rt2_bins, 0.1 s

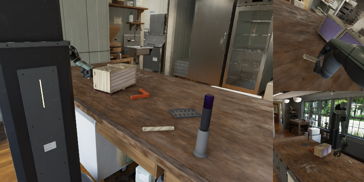R 430 -505 35, 8 -10 -99, -76 -64 1, 3, tips 23 39 128, 24 69 131, 8 53 80, -13 50 71. Base. Camera -886 163 425, 70 -63 -32, -66 -75 2

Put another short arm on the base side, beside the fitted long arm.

0 130 128 130 133 132 141 255 128 128 128 128 128 128 128 128 128 128 128 128 128 128 128
